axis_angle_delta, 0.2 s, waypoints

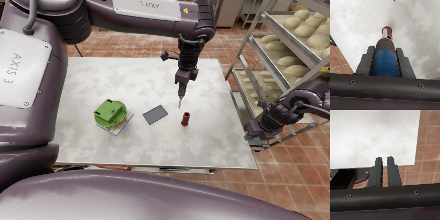R 408 -331 163, 0 0 -100, 17 -98 0, 7. L 524 1 300, 0 0 -100, 97 -25 0, 34. Base. Head 10 55. Camera 127 11 698, 56 10 -82, 17 -98 0

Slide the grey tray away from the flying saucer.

right position: 0.0 -0.1 0.0; gripper: 0.9
left position: 0.0 -2.2 -1.6; gripper: 0.0
base: 0.0 0.0 0.0
head: -0.1 0.0
